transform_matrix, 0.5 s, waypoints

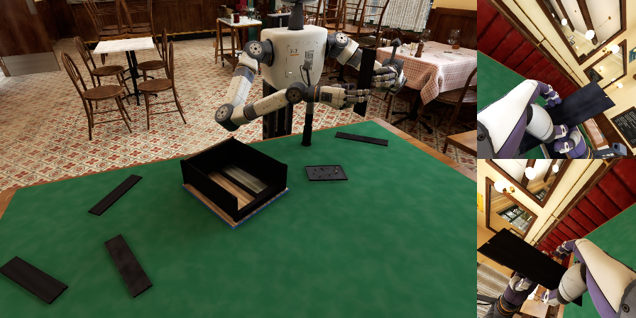R 562 -1 1082, 3 100 2, 100 -3 2, 77, tips 15 1 124, 24 93 125, 6 93 125, -10 40 67, -21 39 59. L 564 30 1118, 0 -100 -1, -100 0 -1, 43, tips 13 -16 124, 23 -73 125, 6 -76 125, -10 -43 56, -22 -42 51. Base. Camera 1358 -686 1441, -80 23 -55, 30 95 -4
right matrix: -0.016 1.000 0.026 0.562 -0.016 -0.026 1.000 -0.001 1.000 0.015 0.016 1.082; gripper: 0.077; thumb: 0.015 0.001 0.124; index: 0.024 0.093 0.125; middle: 0.006 0.093 0.125; ring: -0.010 0.040 0.067; little: -0.021 0.039 0.059
left matrix: -0.012 -1.000 0.004 0.564 -0.013 -0.004 -1.000 0.030 1.000 -0.012 -0.013 1.118; gripper: 0.043; thumb: 0.013 -0.016 0.124; index: 0.023 -0.073 0.125; middle: 0.006 -0.076 0.125; ring: -0.010 -0.043 0.056; little: -0.022 -0.042 0.051
base: 0.000 0.000 0.000

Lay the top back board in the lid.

right matrix: -0.033 0.999 0.013 0.563 -0.016 -0.014 1.000 0.009 0.999 0.033 0.017 1.080; gripper: 0.075; thumb: 0.015 0.004 0.124; index: 0.024 0.092 0.125; middle: 0.006 0.092 0.125; ring: -0.010 0.041 0.066; little: -0.021 0.039 0.060
left matrix: -0.006 -1.000 0.001 0.564 -0.008 -0.001 -1.000 0.030 1.000 -0.006 -0.008 1.118; gripper: 0.029; thumb: 0.018 -0.046 0.117; index: 0.022 -0.060 0.122; middle: 0.005 -0.061 0.120; ring: -0.010 -0.042 0.057
